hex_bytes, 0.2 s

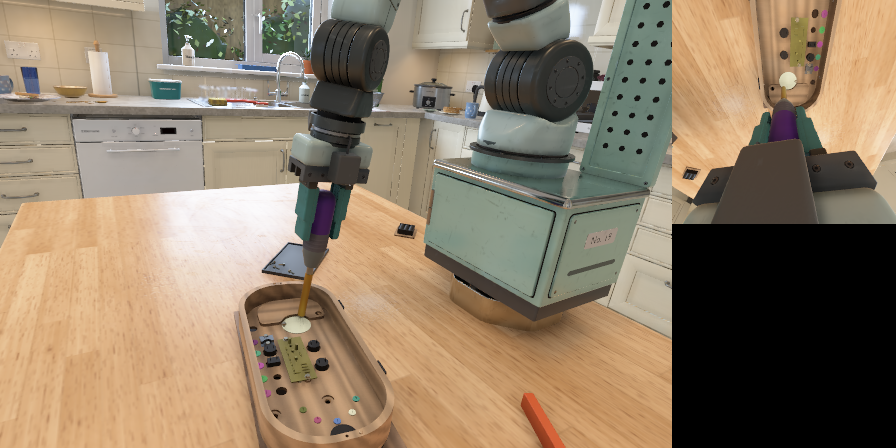R -12 201 524, -12 99 1, -86 -10 -49, 34. Camera 370, 2 35 94, 100 -7 0

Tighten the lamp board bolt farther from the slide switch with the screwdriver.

800800800800800800FFF
